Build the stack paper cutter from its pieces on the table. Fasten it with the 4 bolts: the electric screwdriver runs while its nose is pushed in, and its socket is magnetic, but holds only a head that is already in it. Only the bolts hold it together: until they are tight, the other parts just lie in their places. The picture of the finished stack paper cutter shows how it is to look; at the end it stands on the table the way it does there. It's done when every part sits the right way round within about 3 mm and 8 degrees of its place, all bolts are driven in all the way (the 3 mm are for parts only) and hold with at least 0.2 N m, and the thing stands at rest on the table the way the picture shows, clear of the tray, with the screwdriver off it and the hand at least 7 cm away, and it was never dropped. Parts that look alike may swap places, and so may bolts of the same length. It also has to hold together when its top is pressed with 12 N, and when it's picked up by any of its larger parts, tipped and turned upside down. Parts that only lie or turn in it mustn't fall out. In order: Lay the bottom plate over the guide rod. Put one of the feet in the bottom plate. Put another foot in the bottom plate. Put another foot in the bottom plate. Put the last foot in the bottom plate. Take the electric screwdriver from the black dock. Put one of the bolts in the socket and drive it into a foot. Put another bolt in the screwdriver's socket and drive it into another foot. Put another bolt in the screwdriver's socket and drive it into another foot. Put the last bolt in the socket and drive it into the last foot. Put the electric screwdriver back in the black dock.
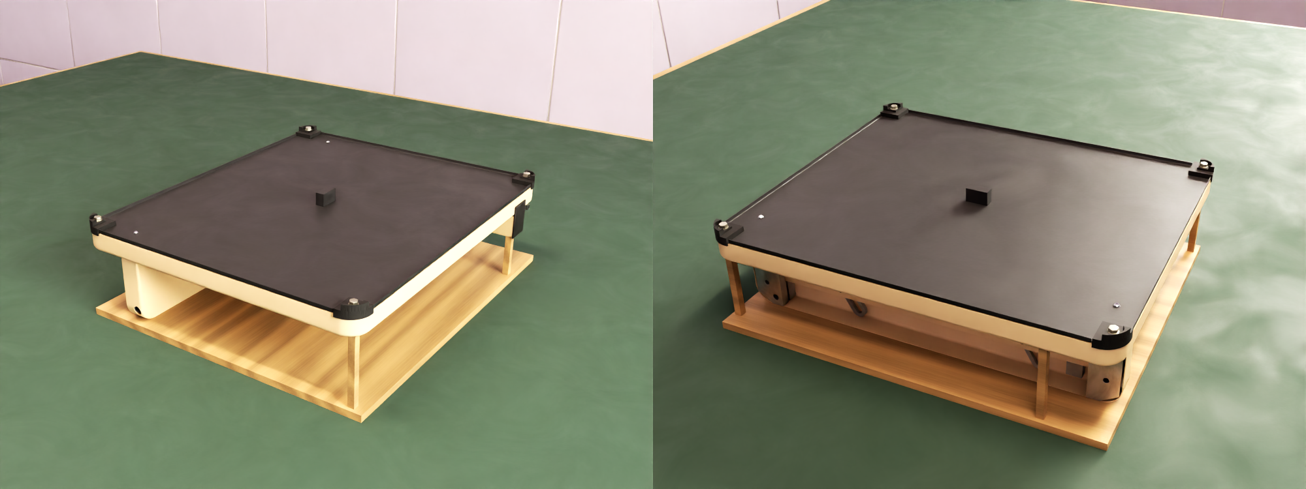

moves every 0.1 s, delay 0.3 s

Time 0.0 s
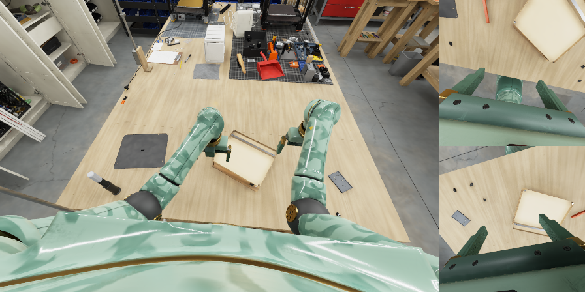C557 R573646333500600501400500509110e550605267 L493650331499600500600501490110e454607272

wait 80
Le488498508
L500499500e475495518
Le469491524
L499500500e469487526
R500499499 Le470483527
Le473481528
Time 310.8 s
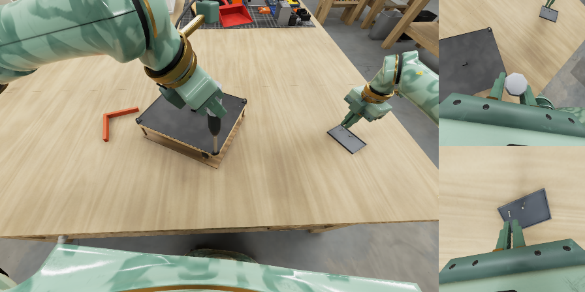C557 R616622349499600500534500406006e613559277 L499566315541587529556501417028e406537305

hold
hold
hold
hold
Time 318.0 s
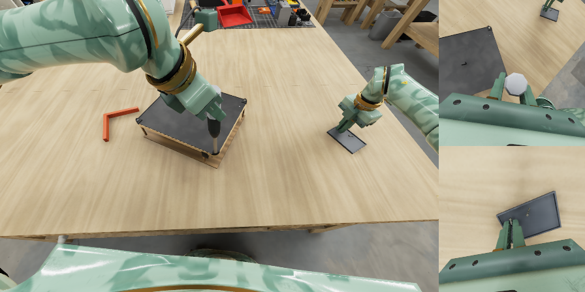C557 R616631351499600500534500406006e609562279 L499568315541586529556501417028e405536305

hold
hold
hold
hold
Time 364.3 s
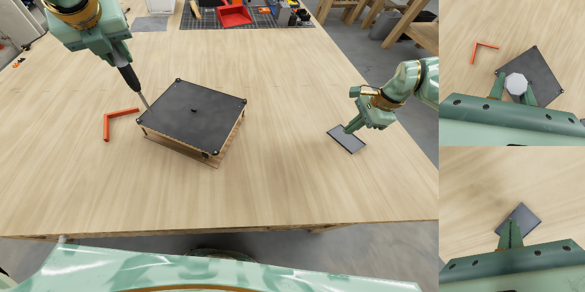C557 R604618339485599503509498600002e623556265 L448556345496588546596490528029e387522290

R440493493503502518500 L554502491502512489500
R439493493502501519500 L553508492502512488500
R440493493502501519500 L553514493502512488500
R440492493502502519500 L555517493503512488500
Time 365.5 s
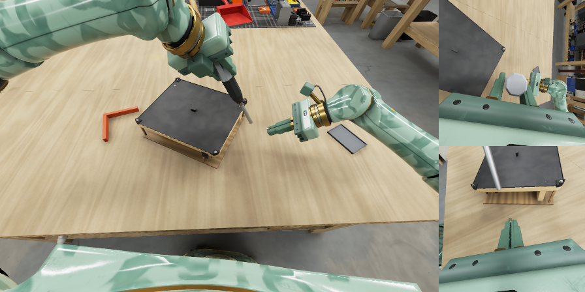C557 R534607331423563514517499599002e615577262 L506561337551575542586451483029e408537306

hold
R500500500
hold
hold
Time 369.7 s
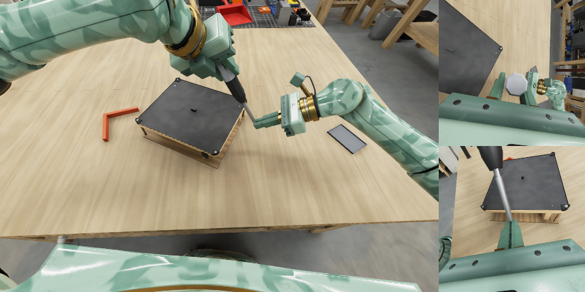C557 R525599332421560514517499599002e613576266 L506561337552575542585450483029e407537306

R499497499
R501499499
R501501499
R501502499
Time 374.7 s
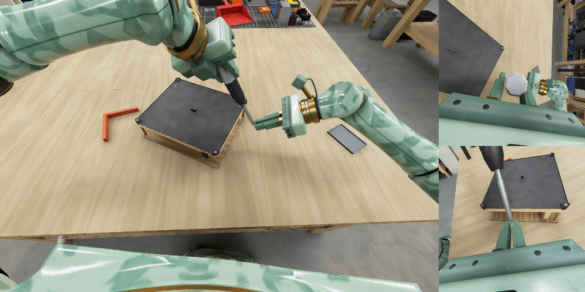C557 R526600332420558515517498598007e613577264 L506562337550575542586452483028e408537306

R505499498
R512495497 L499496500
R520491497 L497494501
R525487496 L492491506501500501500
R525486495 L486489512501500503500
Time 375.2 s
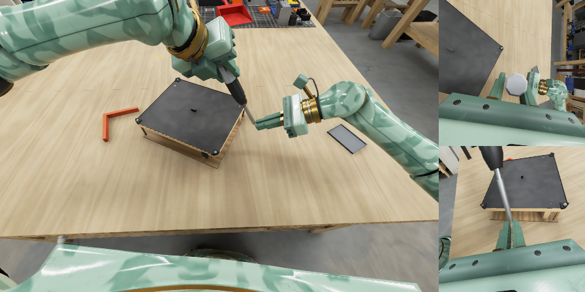C557 R528600331420558515517499599006e615576263 L506562337551575542585451483028e408537306

R521486495 L479489523501499505500
R516489496 L475492532501499507500
R510493497 L472495538501499508500
L470498541501498509500
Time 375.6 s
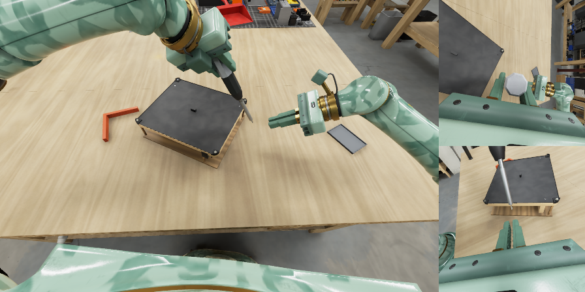C557 R538595330420558515517498598006e620572259 L502558341549576542587453483028e406534305

L470499542502498510500
L469499542502498510500
L469499543502498510500
L469499544502498510500
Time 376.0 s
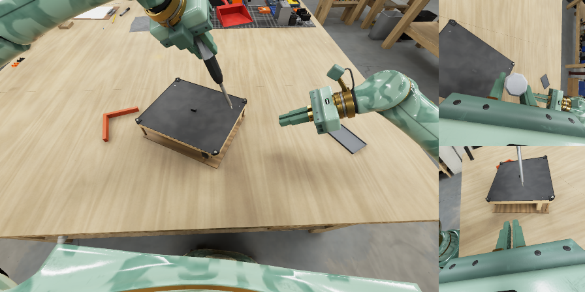C557 R542592329420558515517499598006e622570258 L490557358538581543592465484028e406532305

L469499544503499510500
L469499543503499510500
L470500542502498510500
L470499542502498510500
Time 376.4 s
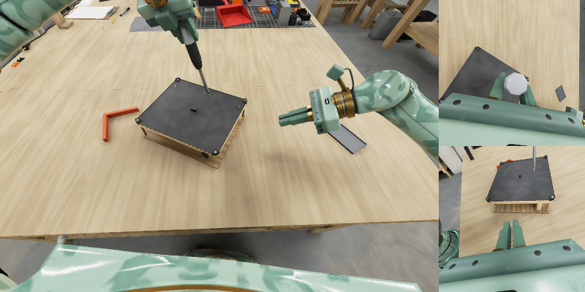C557 R541592329420558515517499598006e622570258 L478557376525585546597479486028e411531307

L472500538503498509500
L477500531503499507500
L483501521502499505500
L490501512501499503500
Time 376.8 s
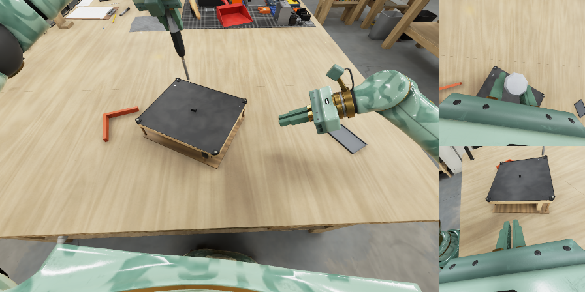C557 R541592329420558515517499598006e622570258 L465558394512587548599494487028e421530310

L496501505
L499500502501500501500
hold
L500498499
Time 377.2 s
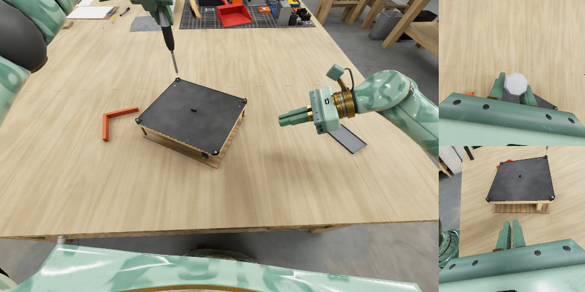C557 R541592329420558515517499598006e622570258 L458560402506587549599500488028e427529311

hold
hold
hold
hold
hold
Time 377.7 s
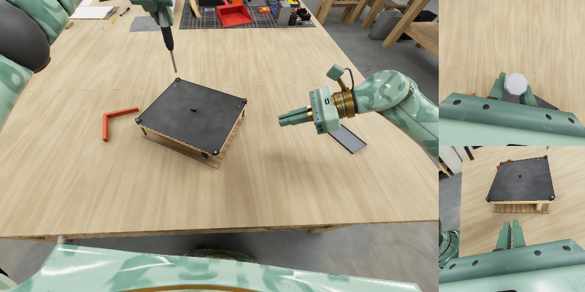C557 R541592329420558515517499598006e622570258 L458560403505587550599501488028e427529311

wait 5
L500499498
L501502497
L500504497
L500505497
L499504498
L500503498
L500502499
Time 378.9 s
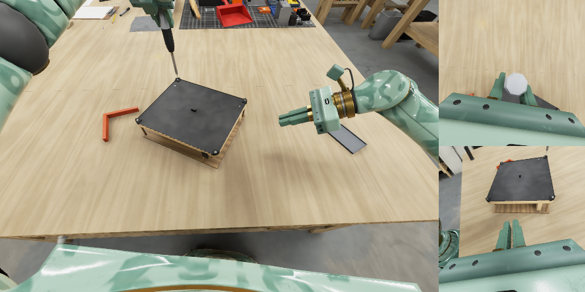C557 R541592329420558515517499598006e622570258 L459562402506586550599501488028e425531311

L500502499
L500502499
hold
L500499499
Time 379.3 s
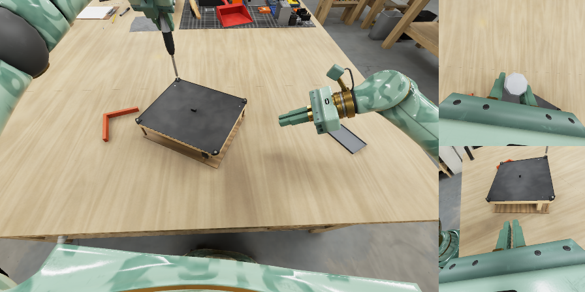C557 R541592329420558515517499598006e622570258 L459564402505587550599501488028e425532311

hold
hold
hold
hold
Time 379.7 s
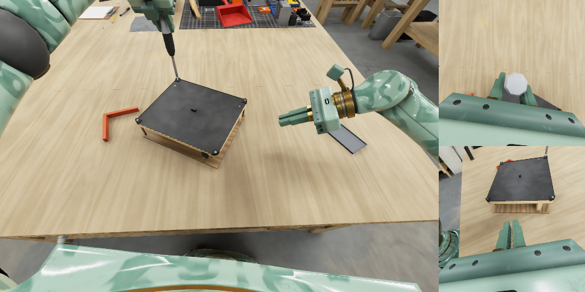C557 R541592329420558515517499598006e622570258 L458564402505587550599501488028e424532311

L500499498
L500501498
L499503499
L500505499
L500506499
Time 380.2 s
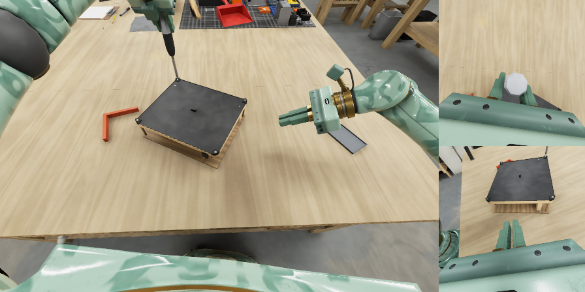C557 R541592329420558515517499598006e622570258 L459565402505586550599501488028e424532311

L500506499
L499508500
hold
hold
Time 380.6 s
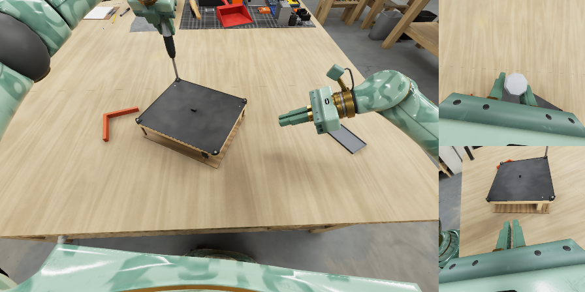C557 R541592329420558515517498598006e622570258 L459566402505586551599501488028e424534311

hold
hold
Le502509501
L499506500
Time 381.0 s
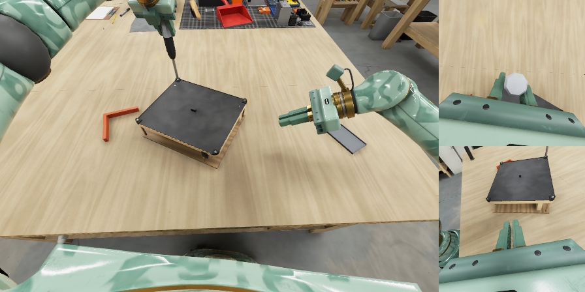C557 R541592329420558515517499598006e622570258 L459567402505586550599501488028e423534311

L500508500
hold
L500508500
hold
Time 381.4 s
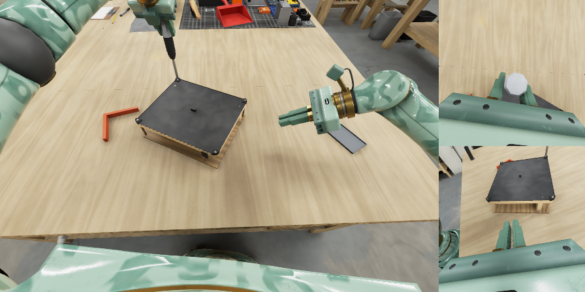C557 R541592329420558515517498598006e622570258 L458567402505586551599501488028e424536311

L499508500
L499509500
hold
hold
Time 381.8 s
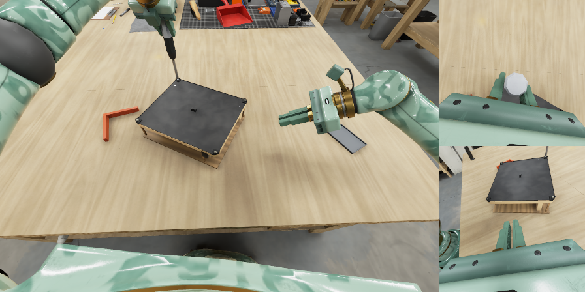C557 R541592329420558515517498598006e622570258 L459567402505586551599501488028e423536311

hold
hold
hold
hold
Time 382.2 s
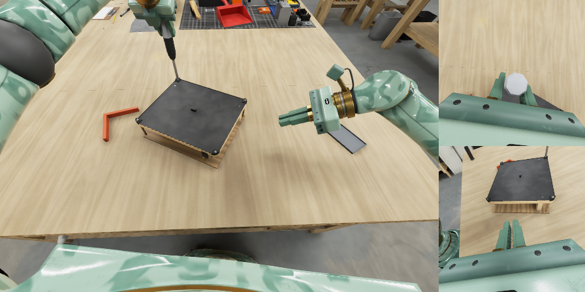C557 R541592329420558515517498598006e622570258 L458567402505586551599501488028e423536311

hold
hold
L499509501
hold
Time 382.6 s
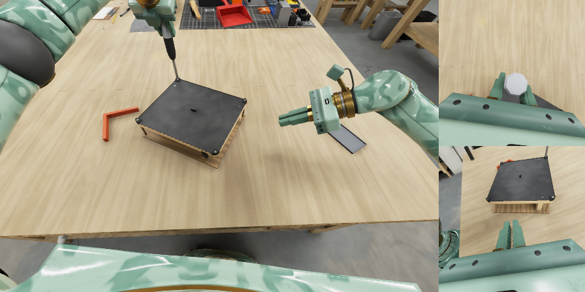C557 R541592329420558515517498598006e622570258 L458567402505586551599501488028e423536311

hold
hold
hold
hold
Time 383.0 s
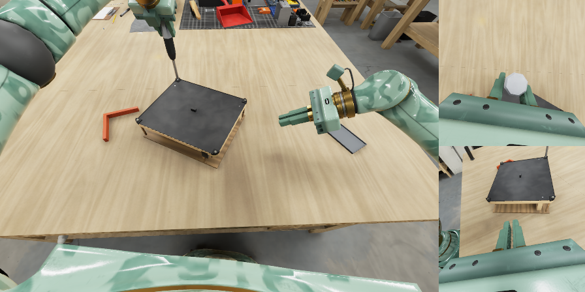C557 R541592329420558515517498598006e622570258 L458567402505586551599501488028e423536311

hold
hold
L500509500
hold
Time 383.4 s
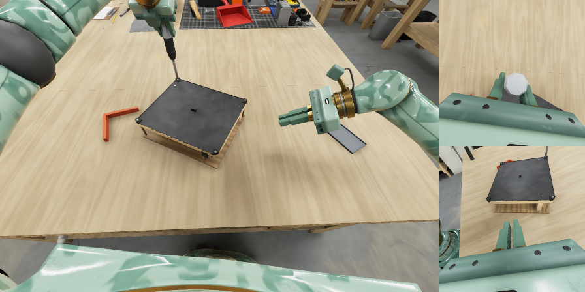C557 R541592329420558515517498598006e622570258 L458567402505586551599501488028e423536311

hold
hold
L499509501
hold
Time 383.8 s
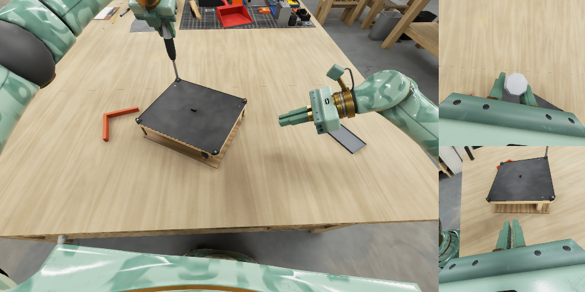C557 R541592329420558515517498598006e622570258 L459568402505586551599501488028e423536311

hold
hold
hold
hold
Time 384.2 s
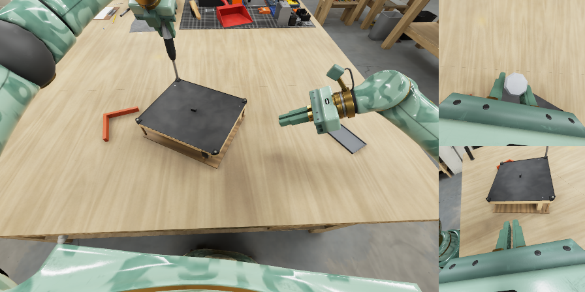C557 R541592329420558515517498598006e622570258 L459568402505586551599501488028e423536311

hold
hold
L499509500
hold
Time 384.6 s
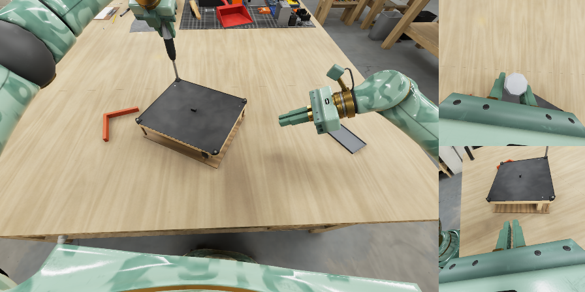C557 R541592329420558515517498598006e622570258 L458568402505586551599501488028e423536311

hold
hold
hold
hold
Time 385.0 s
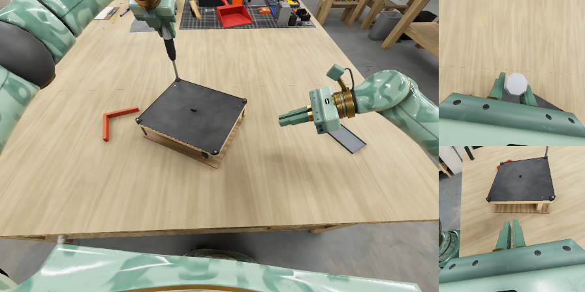C557 R541592329420558515517498598006e622570258 L458568402505586551599501488028e423537311

L500509501
hold
hold
hold
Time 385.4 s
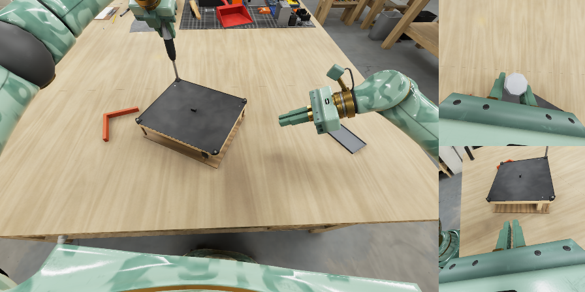C557 R541592329420558515517498598006e622570258 L459568402505586551599501488028e423537311

hold
hold
hold
hold
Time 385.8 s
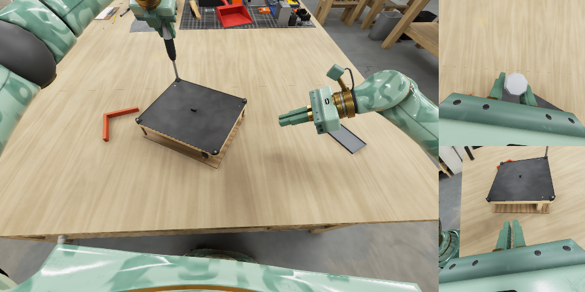C557 R541592329420558515517498598006e622570258 L459568402505586551599501488028e423537311

hold
hold
hold
hold
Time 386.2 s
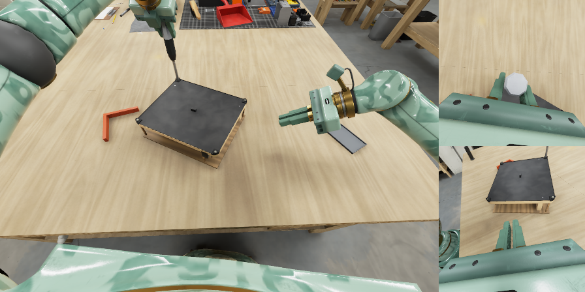C557 R541592329420558515517498598006e622570258 L459568402505586551599501488028e423537311

hold
hold
hold
hold
